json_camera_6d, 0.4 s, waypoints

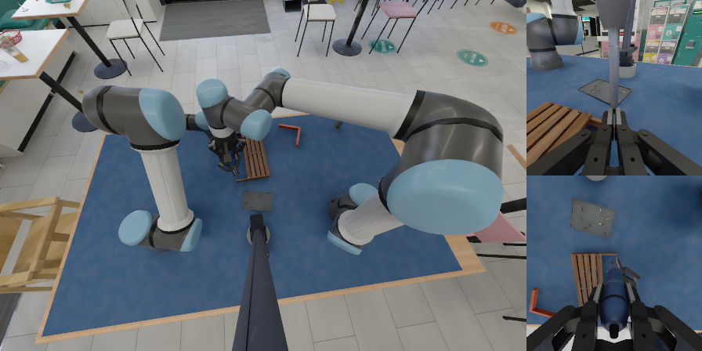R -127 -83 685, 0 43 90, -98 16 -8, 30. L -139 -17 875, 49 86 -17, -86 45 -22, 2. Camera 843, 0 -43 -90
{"right": {"position": [-0.127, -0.083, 0.685], "rotation": [0.177, 0.887, -0.426, -0.984, 0.160, -0.075], "gripper": 0.030}, "left": {"position": [-0.139, -0.017, 0.875], "rotation": [0.109, -0.250, -0.962, -0.865, 0.454, -0.216], "gripper": 0.002}}

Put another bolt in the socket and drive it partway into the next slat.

{"right": {"position": [-0.127, -0.083, 0.685], "rotation": [0.178, 0.887, -0.427, -0.984, 0.160, -0.077], "gripper": 0.000}, "left": {"position": [-0.139, -0.017, 0.875], "rotation": [0.109, -0.258, -0.960, -0.865, 0.452, -0.219], "gripper": 0.016}}
